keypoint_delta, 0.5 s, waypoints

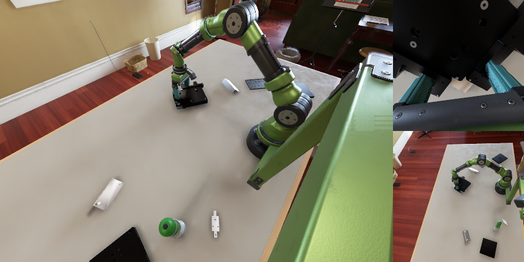R -82 509 653, 0 100 0, -50 0 -87, 94. Camera 537, 0 81 59, 100 0 0

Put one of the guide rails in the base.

R500480500
